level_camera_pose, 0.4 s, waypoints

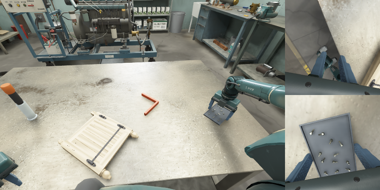R 436 567 499, 0 100 0, 62 0 -78, 96. L -403 474 112, 1 100 -1, 50 0 87, 30. Base. Head -20 41. Camera 579, 0 66 75, 100 0 0
R609642375500600500562500422096 L399618278501600499550500587030 B500500500 E500500

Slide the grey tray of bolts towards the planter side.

R577639351500600500562500422086
